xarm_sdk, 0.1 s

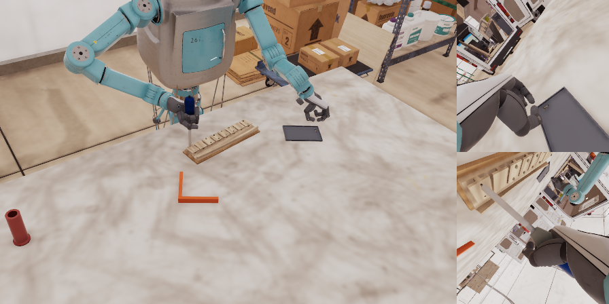R 518 -283 166, 94 -33 -2, 33 94 3, 0, tips 36 63 103, 20 35 71, 5 34 71. L 605 242 43, 0 0 -100, -47 -88 0, 0, tips 18 -36 106, 18 -59 108, 6 -43 74. Base. Camera 1548 -922 1060, -61 47 -64, 57 82 6
right.set_servo_cartesian([517.6, -282.6, 165.9, 120.5, 88.0, 101.0])
right.set_gripper_position(0)
right.move_thumb(35.9, 62.7, 103.1)
right.move_index(19.7, 35.1, 71.3)
right.move_middle(5.3, 33.8, 70.6)
left.set_servo_cartesian([604.9, 242.5, 43.3, 179.8, 0.1, -28.1])
left.set_gripper_position(3)
left.move_thumb(17.5, -35.5, 106.2)
left.move_index(18.5, -58.6, 107.8)
left.move_middle(6.4, -43.2, 74.1)
base.move(0.0, 0.0, 0.0)

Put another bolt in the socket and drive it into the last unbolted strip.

right.set_servo_cartesian([517.8, -281.1, 165.8, 146.9, 88.4, 127.4])
right.move_thumb(34.5, 65.6, 102.0)
right.move_index(21.8, 46.1, 55.3)
right.move_middle(5.4, 43.9, 56.7)
left.set_servo_cartesian([605.0, 242.5, 43.2, 179.8, 0.1, -28.1])
left.move_thumb(18.0, -35.8, 106.2)
left.move_index(18.4, -58.5, 107.8)
left.move_middle(6.4, -43.3, 73.9)
